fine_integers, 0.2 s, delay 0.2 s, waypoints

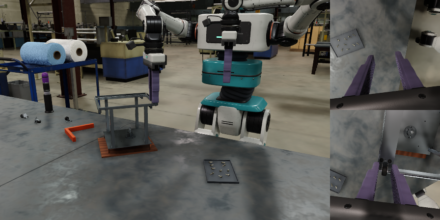R 580 -128 204, 0 0 -100, -68 -73 0, 26. L 444 100 278, 0 0 -100, -97 -26 0, 44. Base. Camera 1436 398 459, -84 -47 -29, -49 87 0
57977,-12810,20403,29193,-11550,-43,2572,44411,10013,27784,-24921,19091,-38,4438,0,0,0

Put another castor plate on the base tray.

57865,-12863,22171,29187,-11555,-68,2572,44373,9963,27778,-24920,19091,-40,4438,3,1,0
